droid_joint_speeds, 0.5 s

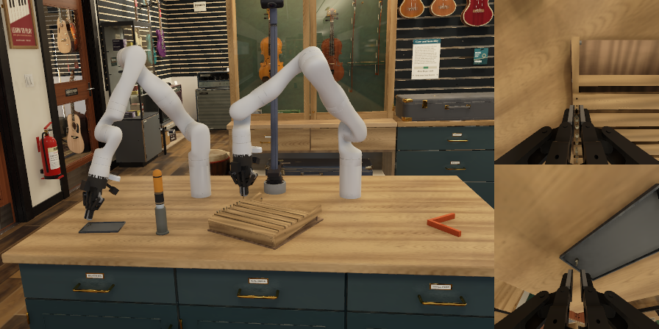R joints -49 38 -9 115 30 6 158, 448 -670 53, 30 -22 -93, 59 80 0, 11. L joints 32 47 -48 93 40 59 118, 308 -93 105, 0 1 -100, 50 86 0, 6. Camera 2002 176 633, -96 -14 -24, -14 99 -4

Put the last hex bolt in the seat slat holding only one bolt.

[0.04, 0.04, 0.05, 0.01, 0.01, -0.06, -0.02, 0.87, -0.02, 0.01, 0.01, 0.03, 0.02, -0.06, 0.00, 0.93]
